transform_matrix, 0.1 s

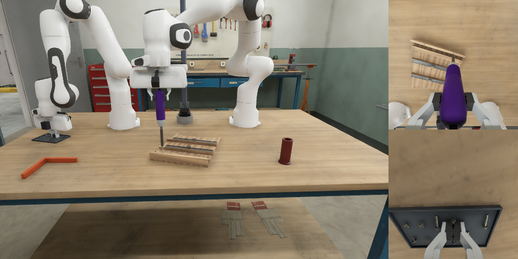R 232 -661 776, 2 -1 -100, 32 95 0, 2. L 518 -88 1022, 0 0 -100, 0 -100 0, 34. Camera 1343 5 1186, -94 4 -33, 4 100 0
right matrix: -0.948 0.319 0.018 0.232 0.319 0.948 -0.008 -0.661 -0.020 -0.002 -1.000 0.776; gripper: 0.002
left matrix: 1.000 -0.002 0.002 0.518 -0.002 -1.000 -0.002 -0.088 0.002 0.002 -1.000 1.022; gripper: 0.034

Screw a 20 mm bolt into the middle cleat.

right matrix: -0.948 0.319 0.018 0.232 0.319 0.948 -0.008 -0.661 -0.020 -0.002 -1.000 0.778; gripper: 0.000
left gripper: 0.000
